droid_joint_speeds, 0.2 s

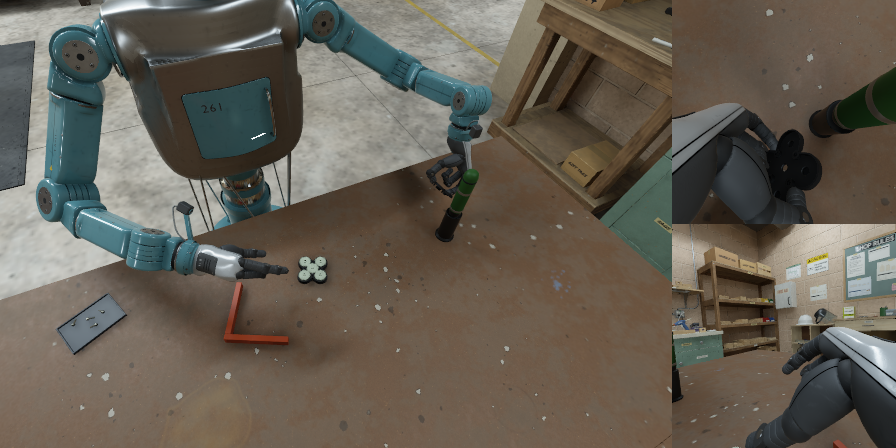R joints 29 33 -32 105 83 -30 4, 513 -45 142, 2 85 -53, 87 25 43, 52, tips 15 0 126, 15 90 126, 7 44 65. L joints 11 54 11 102 66 -92 86, 446 419 89, 9 -74 -67, -29 -66 69, 31, tips 16 -16 109, 15 -78 110, 7 -45 64. Torso joints 255. Base. Camera 893 -102 744, -54 28 -79, 43 90 3

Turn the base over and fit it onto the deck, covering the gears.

[-0.26, -0.25, 0.44, -0.30, 1.35, -0.14, -1.19, 0.48, 0.000, 0.016, 0.000, 0.000, -0.014, 0.001, 0.000, 0.000, 0.000, -0.11, -0.31, 0.12, 0.40, 0.28, 0.03, 0.23, 0.84, 0.000, 0.000, 0.000, 0.000, 0.000, 0.000, 0.000, 0.000, 0.000, 0.000, 0.000, 0.000, 0.00]
